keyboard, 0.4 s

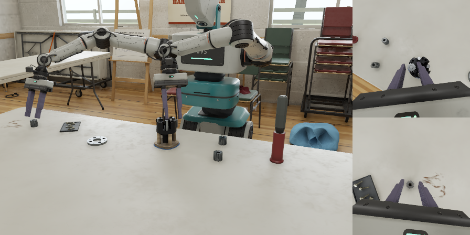R -670 460 1384, -18 90 -40, -92 -1 40, 50. L -16 398 1160, 7 90 -43, -98 -1 -18, 40. Base. Camera 515, 0 33 94, 100 1 0

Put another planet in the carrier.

R> d1 f15 s1 L> r13 w1
